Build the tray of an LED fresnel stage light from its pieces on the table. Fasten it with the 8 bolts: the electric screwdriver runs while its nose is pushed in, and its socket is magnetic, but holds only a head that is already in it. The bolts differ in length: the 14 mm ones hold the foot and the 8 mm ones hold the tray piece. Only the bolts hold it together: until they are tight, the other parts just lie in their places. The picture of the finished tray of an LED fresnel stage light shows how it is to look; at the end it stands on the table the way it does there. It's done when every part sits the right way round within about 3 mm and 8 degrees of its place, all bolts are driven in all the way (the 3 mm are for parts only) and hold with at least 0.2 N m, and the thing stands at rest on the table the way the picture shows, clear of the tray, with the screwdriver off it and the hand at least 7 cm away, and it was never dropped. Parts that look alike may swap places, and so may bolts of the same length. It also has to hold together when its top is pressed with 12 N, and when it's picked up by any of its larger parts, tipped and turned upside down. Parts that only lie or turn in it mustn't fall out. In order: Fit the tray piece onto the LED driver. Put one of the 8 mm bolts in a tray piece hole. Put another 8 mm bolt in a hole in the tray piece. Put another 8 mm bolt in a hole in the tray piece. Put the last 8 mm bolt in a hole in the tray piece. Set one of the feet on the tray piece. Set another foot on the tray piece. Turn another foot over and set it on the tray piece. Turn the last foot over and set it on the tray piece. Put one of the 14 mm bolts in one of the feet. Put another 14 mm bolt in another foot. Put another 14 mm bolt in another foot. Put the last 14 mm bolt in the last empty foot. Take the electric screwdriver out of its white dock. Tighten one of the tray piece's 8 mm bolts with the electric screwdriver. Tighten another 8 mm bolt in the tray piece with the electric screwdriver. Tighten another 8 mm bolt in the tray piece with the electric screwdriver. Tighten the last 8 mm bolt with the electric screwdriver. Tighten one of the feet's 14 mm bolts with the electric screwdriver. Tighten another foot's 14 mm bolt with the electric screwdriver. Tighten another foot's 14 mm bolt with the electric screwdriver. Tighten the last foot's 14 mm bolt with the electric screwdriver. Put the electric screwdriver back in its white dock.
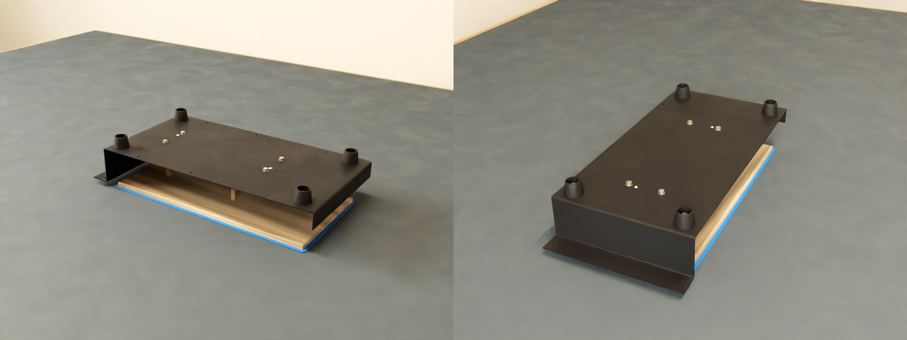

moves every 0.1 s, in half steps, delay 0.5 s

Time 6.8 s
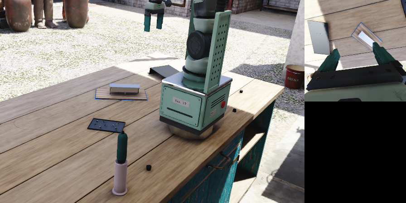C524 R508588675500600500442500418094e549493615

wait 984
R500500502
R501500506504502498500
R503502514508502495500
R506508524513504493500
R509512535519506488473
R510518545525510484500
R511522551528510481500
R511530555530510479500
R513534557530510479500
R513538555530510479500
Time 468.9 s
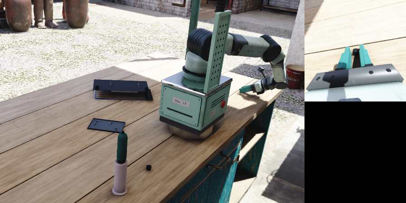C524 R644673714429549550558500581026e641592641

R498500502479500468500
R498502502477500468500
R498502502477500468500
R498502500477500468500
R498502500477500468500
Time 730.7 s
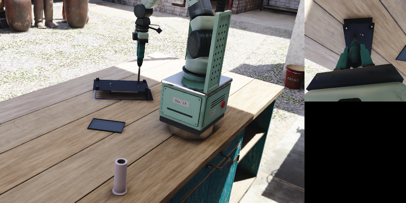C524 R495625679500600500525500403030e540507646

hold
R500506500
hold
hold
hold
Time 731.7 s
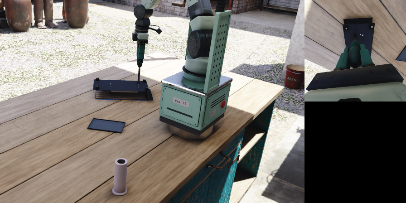C524 R495626679500600499525499403030e540508647

hold
hold
hold
R500508498
hold
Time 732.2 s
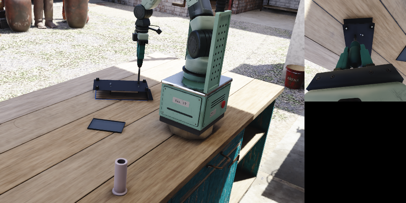C524 R495626679500600499525499403030e540508647

R498508500
R498508500
R500508498
hold
hold
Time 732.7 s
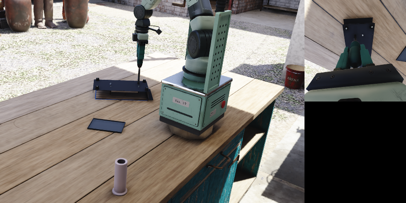C524 R495627679500600500525500403030e540508647

R500508500
hold
hold
hold
hold
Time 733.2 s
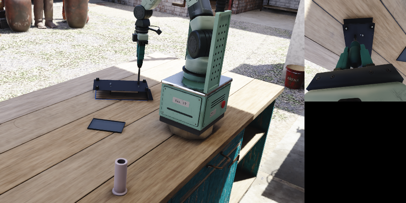C524 R495627679500600500525500403030e539508647

hold
hold
hold
hold
hold
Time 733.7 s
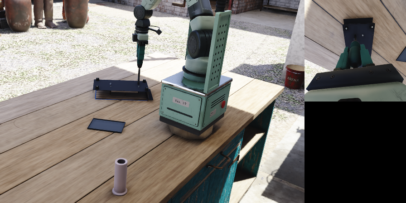C524 R495627679500600500526500403030e539508647

hold
hold
hold
hold
hold
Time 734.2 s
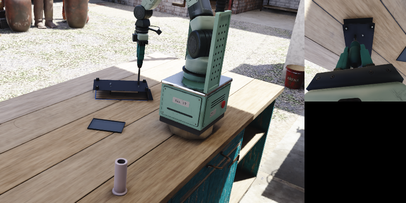C524 R495627679500600500525500403030e539508647

hold
hold
hold
hold
hold
hold
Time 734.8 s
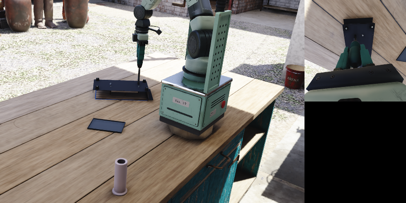C524 R495627679500600500525500403030e539508647

hold
hold
hold
hold
hold
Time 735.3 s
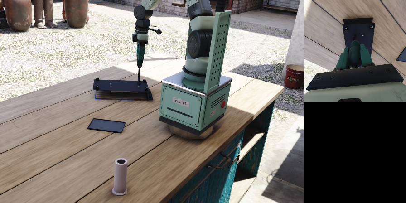C524 R495627679500600500525500403030e539508647

hold
hold
hold
hold
hold
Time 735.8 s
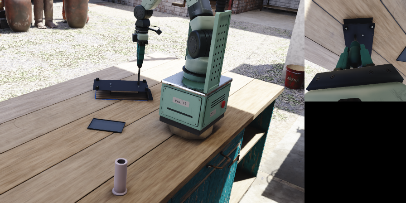C524 R495627679500600500525500403030e539508647

hold
R500502498
R500494498
R500488496
R501480492500502502500
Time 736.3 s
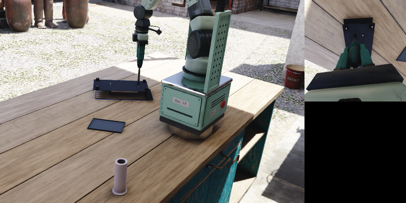C524 R495627679500600500525500403030e539508647

R502470480498504500500
R503470470498508500500
R503476466500508500500
R503484468500506500500
R502492476500506500500
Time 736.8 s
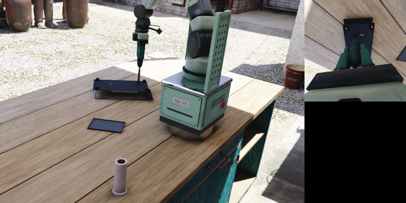C524 R495625679500600500525500403030e540507646

R500496484
hold
hold
hold
hold
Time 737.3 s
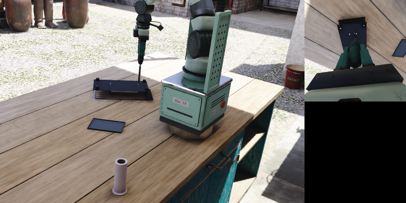C524 R496619671500600500519500402030e542502638

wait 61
R500504500
R500508500
R500514500
R500518500
R500516500
R500510500
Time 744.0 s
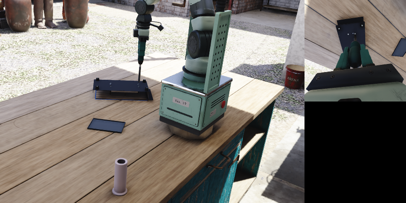C524 R496619670500600500518500402030e542502637

R500506500
R500504500
R502504500
R502504500e503504508
R502502502
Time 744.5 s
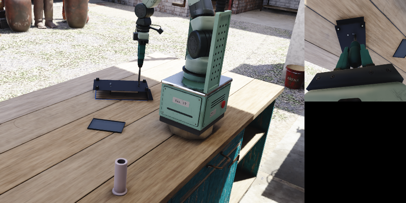C524 R496623670500600500518500402030e541503639

hold
R500498504
R500498504
R502500504
R502500504
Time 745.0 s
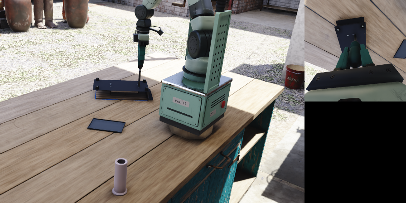C524 R496625670500600500518500402030e540504640

R502500504
R502502504
hold
hold
R500502500
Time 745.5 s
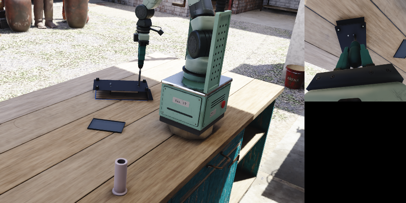C524 R496625670499600499517499402030e541504641

R498500498
R498500496
R498500496
hold
hold
hold
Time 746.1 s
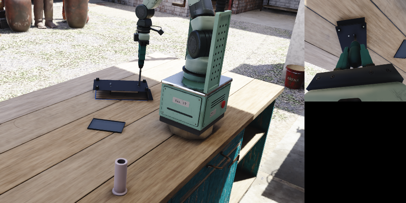C524 R496625671500600500517500402030e541504641

hold
hold
hold
hold
hold
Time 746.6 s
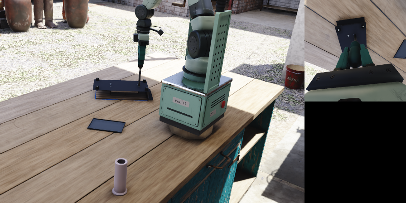C524 R496625670500600500518500402030e541504641

hold
hold
hold
hold
hold
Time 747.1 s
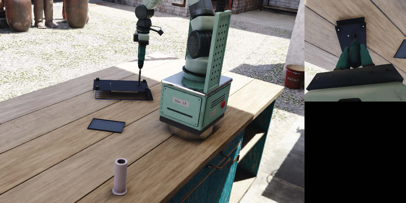C524 R496625670500600500518500402030e541504641

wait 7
R500500500
R500504500
R502508500
R500508500
R500508500
R500508500
hold
hold
R500508500
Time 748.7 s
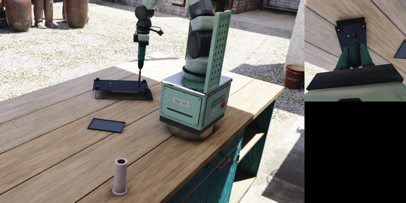C524 R496625670500600500518500402030e540504641

hold
hold
hold
hold
hold
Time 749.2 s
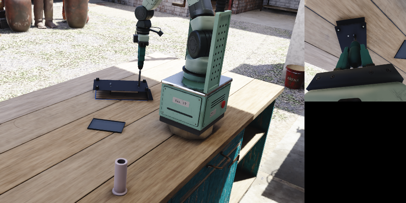C524 R496626670500600500518500402030e540505642

R502508500
hold
hold
hold
R500508500
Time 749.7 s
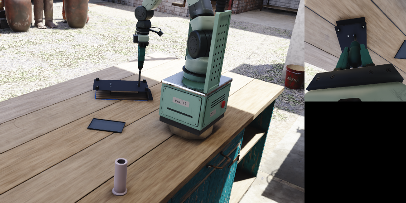C524 R496626670500600500518500402030e540505642

hold
hold
hold
R500508500
hold
